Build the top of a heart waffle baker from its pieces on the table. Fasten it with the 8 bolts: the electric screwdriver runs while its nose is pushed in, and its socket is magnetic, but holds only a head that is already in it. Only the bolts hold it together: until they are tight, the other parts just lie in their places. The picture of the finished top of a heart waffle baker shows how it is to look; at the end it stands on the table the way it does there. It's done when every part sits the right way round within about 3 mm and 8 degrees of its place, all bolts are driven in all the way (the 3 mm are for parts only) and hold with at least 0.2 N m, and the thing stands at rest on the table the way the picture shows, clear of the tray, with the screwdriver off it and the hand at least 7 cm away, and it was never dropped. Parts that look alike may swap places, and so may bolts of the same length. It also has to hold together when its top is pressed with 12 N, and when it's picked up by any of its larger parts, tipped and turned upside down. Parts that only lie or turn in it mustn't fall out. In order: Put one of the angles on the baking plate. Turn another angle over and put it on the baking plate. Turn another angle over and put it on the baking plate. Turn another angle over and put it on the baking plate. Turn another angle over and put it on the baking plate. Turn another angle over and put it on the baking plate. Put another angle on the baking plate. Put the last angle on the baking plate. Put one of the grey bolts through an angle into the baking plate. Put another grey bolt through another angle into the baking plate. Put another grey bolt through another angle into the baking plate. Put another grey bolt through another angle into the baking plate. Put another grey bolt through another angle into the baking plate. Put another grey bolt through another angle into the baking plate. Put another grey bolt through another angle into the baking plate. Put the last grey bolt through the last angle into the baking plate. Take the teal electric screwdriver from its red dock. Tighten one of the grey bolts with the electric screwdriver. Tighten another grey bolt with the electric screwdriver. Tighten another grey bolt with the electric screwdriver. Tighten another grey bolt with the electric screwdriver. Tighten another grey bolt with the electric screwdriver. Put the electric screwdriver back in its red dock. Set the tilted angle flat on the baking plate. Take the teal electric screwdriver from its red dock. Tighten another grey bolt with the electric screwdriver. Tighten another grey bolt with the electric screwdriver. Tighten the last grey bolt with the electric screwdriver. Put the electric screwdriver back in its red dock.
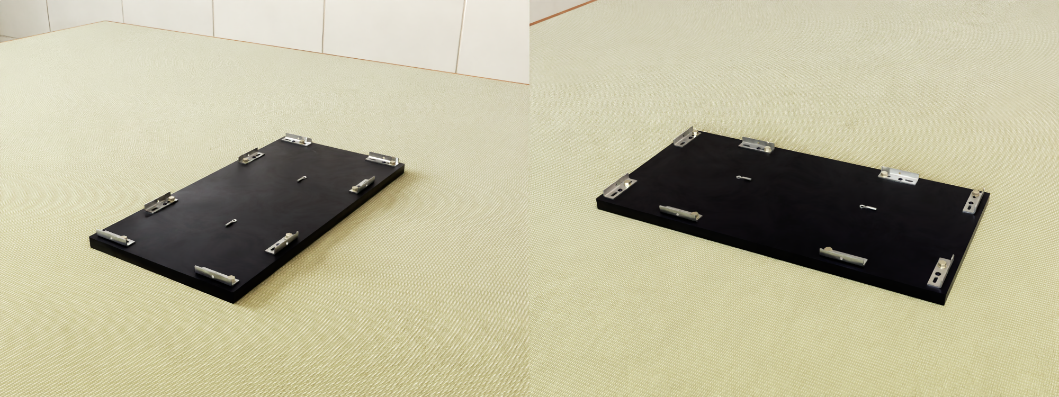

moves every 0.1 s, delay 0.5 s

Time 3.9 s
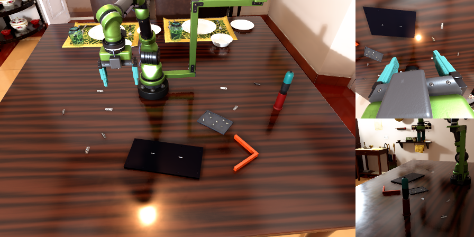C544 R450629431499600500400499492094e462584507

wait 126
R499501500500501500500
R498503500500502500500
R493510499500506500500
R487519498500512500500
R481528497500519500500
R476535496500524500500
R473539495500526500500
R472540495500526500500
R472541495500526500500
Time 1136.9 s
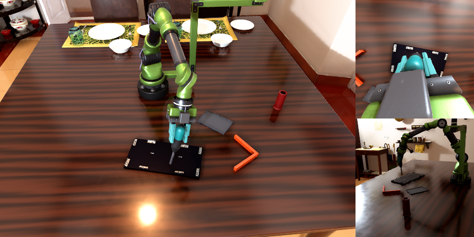C544 R496670401490592461403482483040e480591493

R469500528501508500500
R468500528500508501500
R467499528500507500500
R472499524501506500500
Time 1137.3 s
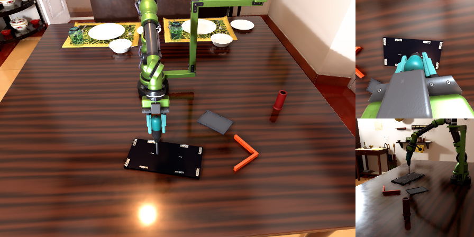C544 R479669411500593464400497492040e469585504

R478499519501505500500
R486499512500503500500
R493499506500502500500
R497499502
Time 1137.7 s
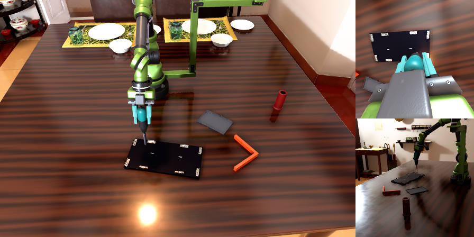C544 R463670425498593464400499505040e466582515

hold
hold
hold
hold
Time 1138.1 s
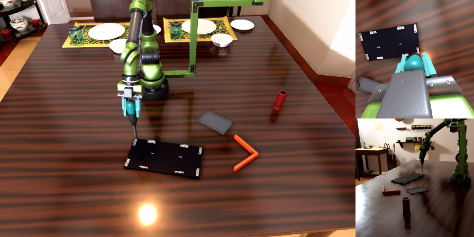C544 R453670433496594465401500512040e464581522

hold
hold
hold
hold
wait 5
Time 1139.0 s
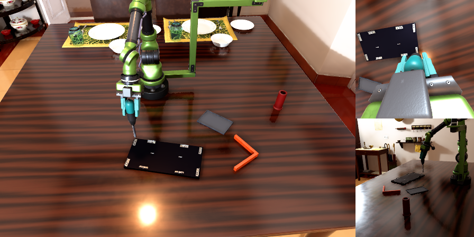C544 R452670434495594465401500513040e464581523

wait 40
R501499499500500501500
R502501498501500501500
R503503496503500502500
R504504495504500503500
R504504495504500503500
R504504495504500503500
R504505495504500503500
R504505495504500502500
R503505495504500502500
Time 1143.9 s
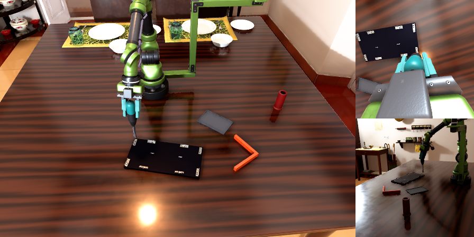C544 R453670433493594467401498513040e464582521

R503503496503500502500
R502501498
hold
hold
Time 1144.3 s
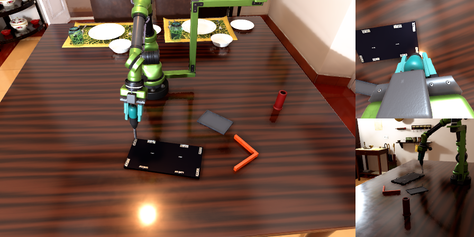C544 R455673430489596474401492513040e465582515

R500499500
hold
hold
hold
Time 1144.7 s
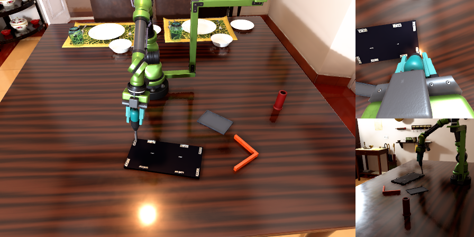C544 R456675429487597478401489513040e466583510

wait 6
R500499501
R499500501
R499500501
R500500501501500501500
hold
R500500500500500500500
hold
R500500501
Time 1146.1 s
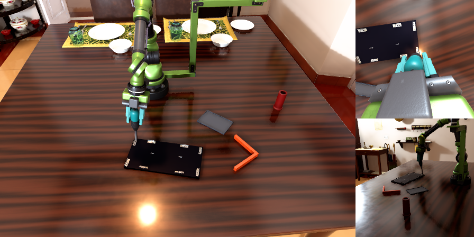C544 R456675429487597478401489512040e466583510

hold
hold
R500500500
R500500499
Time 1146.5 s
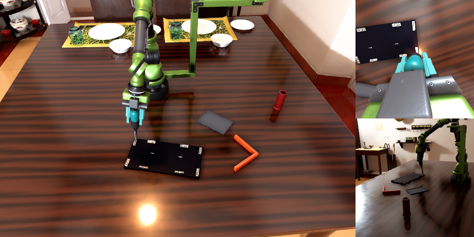C544 R456675429486597478401488512040e466583510

hold
R500500498
R500500497
hold
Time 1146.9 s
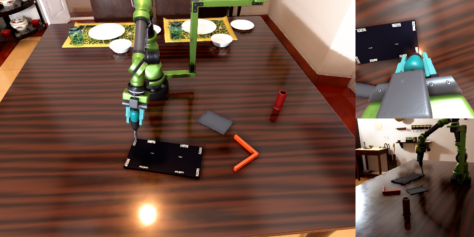C544 R456675429486596478401489512040e466583510

hold
hold
hold
hold
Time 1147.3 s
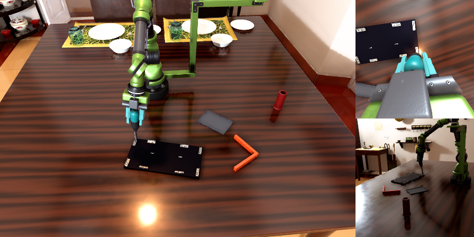C544 R456676429486597479401489513040e466584509

hold
hold
hold
hold
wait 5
